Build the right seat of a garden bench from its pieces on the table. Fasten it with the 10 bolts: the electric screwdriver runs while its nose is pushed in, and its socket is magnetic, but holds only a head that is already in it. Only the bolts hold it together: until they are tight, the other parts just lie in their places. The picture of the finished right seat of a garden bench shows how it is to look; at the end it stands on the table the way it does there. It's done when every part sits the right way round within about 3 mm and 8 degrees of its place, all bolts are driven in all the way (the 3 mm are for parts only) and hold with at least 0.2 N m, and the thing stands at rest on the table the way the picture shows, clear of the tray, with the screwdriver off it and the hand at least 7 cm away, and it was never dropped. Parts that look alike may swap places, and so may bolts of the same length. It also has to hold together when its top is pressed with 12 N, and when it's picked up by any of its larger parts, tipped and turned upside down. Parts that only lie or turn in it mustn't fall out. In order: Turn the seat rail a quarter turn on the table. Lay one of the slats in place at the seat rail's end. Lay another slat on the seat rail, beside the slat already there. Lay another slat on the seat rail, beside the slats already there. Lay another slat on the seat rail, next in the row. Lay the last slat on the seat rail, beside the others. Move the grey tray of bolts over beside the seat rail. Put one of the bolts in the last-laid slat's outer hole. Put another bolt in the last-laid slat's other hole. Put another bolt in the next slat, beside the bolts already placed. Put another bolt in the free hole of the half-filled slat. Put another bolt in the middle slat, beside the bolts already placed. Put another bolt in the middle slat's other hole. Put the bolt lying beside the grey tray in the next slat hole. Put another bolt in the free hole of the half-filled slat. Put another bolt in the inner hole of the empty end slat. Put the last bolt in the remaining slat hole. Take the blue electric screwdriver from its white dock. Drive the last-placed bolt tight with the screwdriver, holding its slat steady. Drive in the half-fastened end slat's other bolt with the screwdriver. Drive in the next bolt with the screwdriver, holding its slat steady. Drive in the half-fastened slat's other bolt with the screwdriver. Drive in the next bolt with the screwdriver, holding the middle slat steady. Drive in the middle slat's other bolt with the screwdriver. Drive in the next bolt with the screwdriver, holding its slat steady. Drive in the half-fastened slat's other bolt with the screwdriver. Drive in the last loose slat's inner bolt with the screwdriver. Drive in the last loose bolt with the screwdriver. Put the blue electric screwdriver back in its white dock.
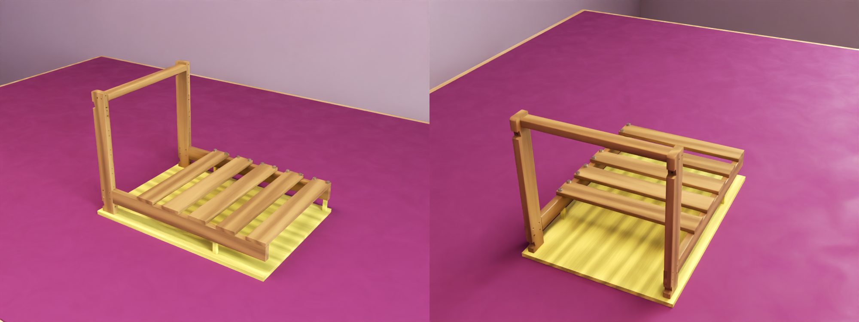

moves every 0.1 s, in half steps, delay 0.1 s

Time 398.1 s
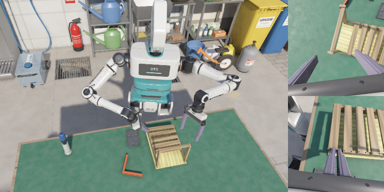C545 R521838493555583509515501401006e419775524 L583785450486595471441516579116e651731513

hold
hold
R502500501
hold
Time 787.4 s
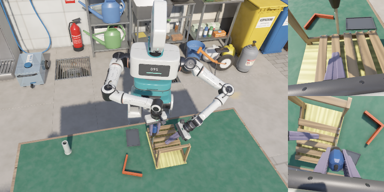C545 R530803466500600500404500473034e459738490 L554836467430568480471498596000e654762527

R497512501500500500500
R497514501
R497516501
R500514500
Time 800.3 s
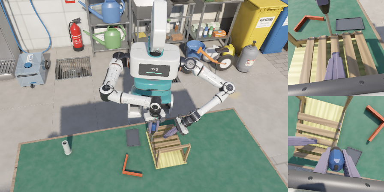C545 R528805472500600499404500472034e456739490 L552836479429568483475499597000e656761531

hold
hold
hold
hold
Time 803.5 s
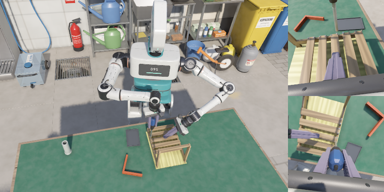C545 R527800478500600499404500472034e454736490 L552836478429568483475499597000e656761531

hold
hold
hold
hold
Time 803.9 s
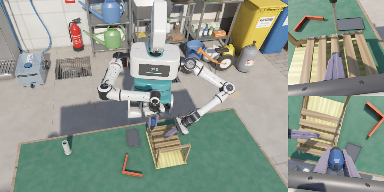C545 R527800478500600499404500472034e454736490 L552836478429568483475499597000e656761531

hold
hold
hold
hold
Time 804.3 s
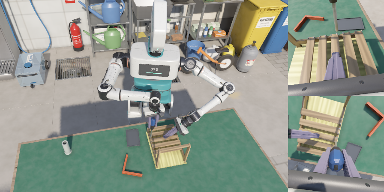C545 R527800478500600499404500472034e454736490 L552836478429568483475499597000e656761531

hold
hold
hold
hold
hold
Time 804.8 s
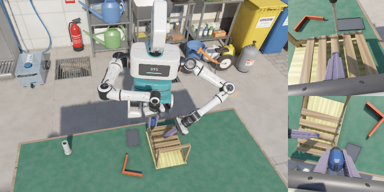C545 R527800478500600499404500472034e454736490 L552836478429568483475499597000e656761531

hold
R500502500
R501506498
R501508498500502500500
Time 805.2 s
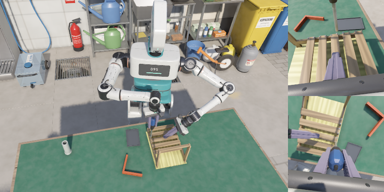C545 R527800478500600499404500472034e454737490 L552836478429568483475499597000e656761531

R501510496
R499510496
R499508497
R498506499
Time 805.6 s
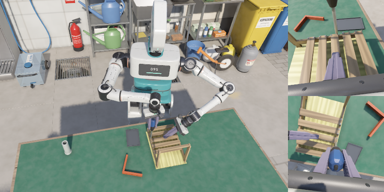C545 R527802477500600499404500473034e454738490 L552836478429568483475499597000e656761531

R499506502
R499510502
R497514501
R498512499
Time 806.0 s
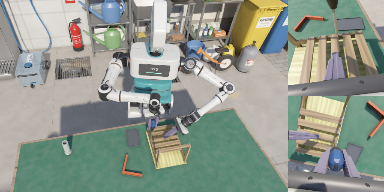C545 R527804477500600499404500473034e454739490 L552836479429568483475499597000e656761531

R498512499
R498512499
hold
R498512499
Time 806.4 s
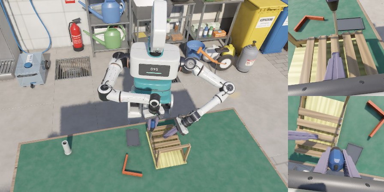C545 R527805477500600499404500473034e454739491 L552836479429568483475499597000e656761531

hold
hold
R498514499
hold
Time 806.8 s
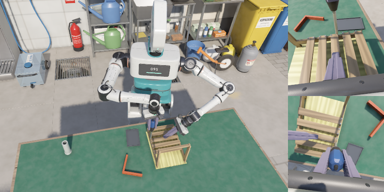C545 R527805477500600499404500473034e454739491 L552836479429568483475499597000e656761531

hold
R498514499
hold
R498516499
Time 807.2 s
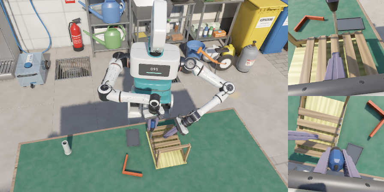C545 R527805477500600499404500473034e454739491 L552836479429568483475499597000e656761531

R500516500
hold
hold
R498516499
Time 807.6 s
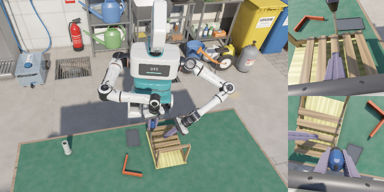C545 R527805478500600499404499473034e454739491 L552836479429568483475499597000e656761531

hold
R498516499
hold
hold
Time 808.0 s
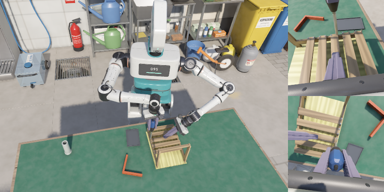C545 R527805477500600499404500473034e454739491 L552836479429568483475499597000e656761531

hold
hold
hold
hold
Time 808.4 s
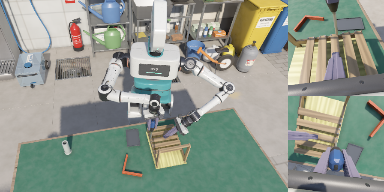C545 R527805477500600499404500473034e454739491 L552836479429568483475499597000e656761531

hold
hold
hold
hold
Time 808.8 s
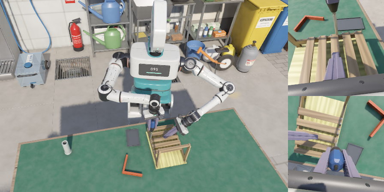C545 R527805477500600499404500473034e454740491 L552836479429568483475499597000e656761531

hold
hold
hold
hold
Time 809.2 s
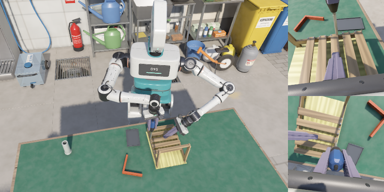C545 R527806477500600499404500473034e454740491 L552836479429568483475499597000e656761531

hold
hold
hold
hold
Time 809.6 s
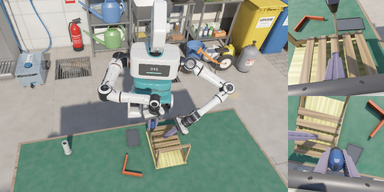C545 R527806477500600499404500473034e454740491 L552836479429568483475499597000e656761531

hold
hold
hold
hold
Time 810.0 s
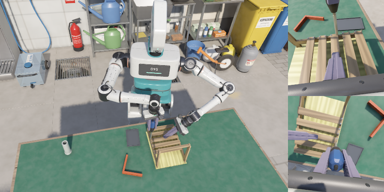C545 R527806477500600499404500472034e454740491 L552836479429568483475499597000e656761531

hold
hold
hold
hold
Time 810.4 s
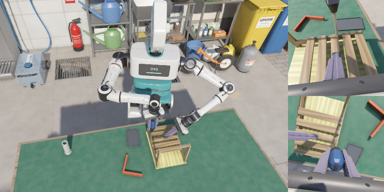C545 R527806477500600499404500473034e454740491 L552836479429568483475499597000e656761531

R498500499
R498488499
R498480499
R498468499
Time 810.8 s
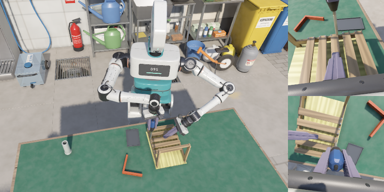C545 R527804477500600499404500473034e453739491 L552836478429568483475499597000e656761531

R500470500
R502484501
R501492503 L501504503
R500494506 L501498504
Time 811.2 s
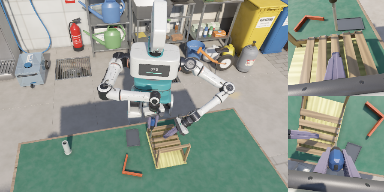C545 R527800478500600499404500473034e454737490 L552836479429568483475499597000e656761531

R498496510 L499494521501502498500
R498496512 L495494538500504500500
R498496512 L492498546500504500500
R498498512 L490500545500506500500
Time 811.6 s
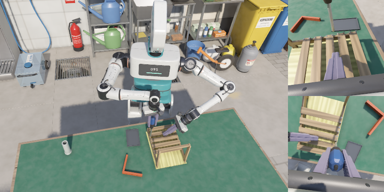C545 R527799480500600499404500473034e453736491 L551836485429569484477498597000e657760532

R498500512 L491504531
R498500510 L496510516
R498502510 L498510506
R497502509 L499508502
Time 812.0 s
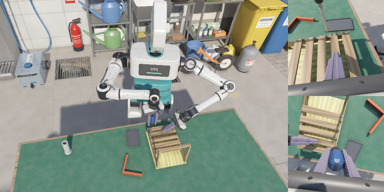C545 R526799482500600499404500473034e452736491 L550836490429569486479498598000e658760534

R498502506
R499500502
L502508501
hold
hold
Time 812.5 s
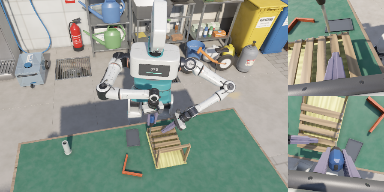C545 R526800483500600499404500473034e452737491 L549836490428568486479499598000e658760534

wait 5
R500498500
hold
hold
hold
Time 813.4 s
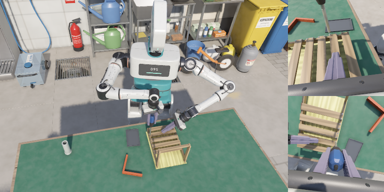C545 R526800483500600499404500473034e452737491 L549836490428568486479499598000e658760534

hold
hold
hold
hold
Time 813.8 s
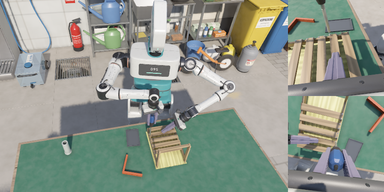C545 R526800483500600499404500473034e452737491 L549836490428568486479499598000e658760534

hold
hold
hold
hold
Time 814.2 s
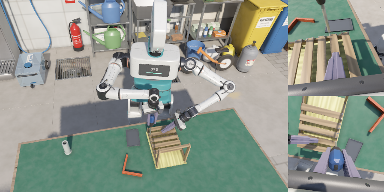C545 R526800483500600499404500473034e452737491 L549836490428568486479499598000e658760534

hold
hold
hold
hold
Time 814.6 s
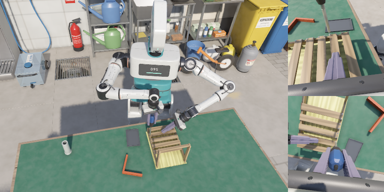C545 R526800483500600499404500473034e452737491 L549836490428568486479499598000e658760534

R500502500
R501504498
R499508497
R501510498
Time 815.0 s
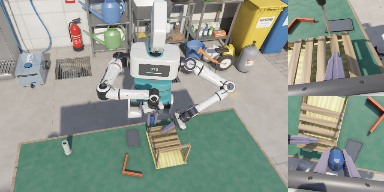C545 R526800483500600499404500473034e452737491 L549836490428568486479499598000e658760534

R500510500
R502508501
R500508500
R500508500
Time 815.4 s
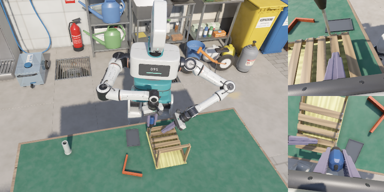C545 R526803483500600499404500473034e452738491 L549836490428568486479499598000e658760534

R500508500
R500512500
R498514499
R497514501
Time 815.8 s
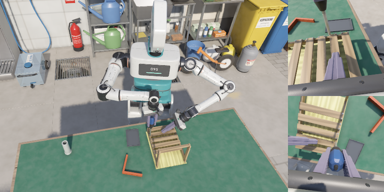C545 R526804483500600499404500473034e452739491 L549836490428568486479499598000e658760534

hold
R498510499
R498510499
R499510502
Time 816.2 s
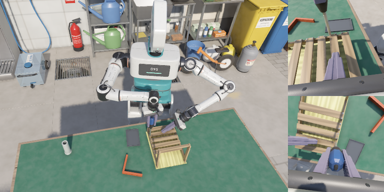C545 R526804483500600499404500473034e452739491 L549836490428568486479499598000e658760534

hold
R498510499
R498510499502498501500
R498512499
